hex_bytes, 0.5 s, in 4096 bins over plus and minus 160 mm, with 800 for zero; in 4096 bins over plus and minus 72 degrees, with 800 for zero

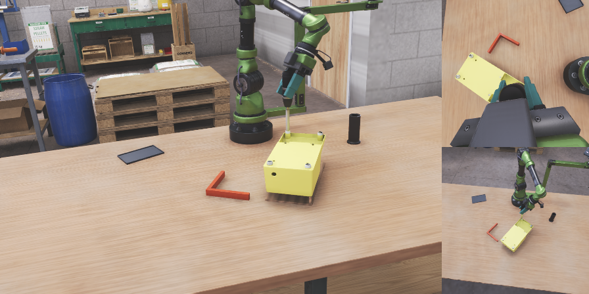R 174 356 1279, -49 84 -21, -36 2 93, 37. Camera 604, -3 38 93, 100 7 0

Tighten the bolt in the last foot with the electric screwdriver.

8267FF7C07FD8107FDFF3
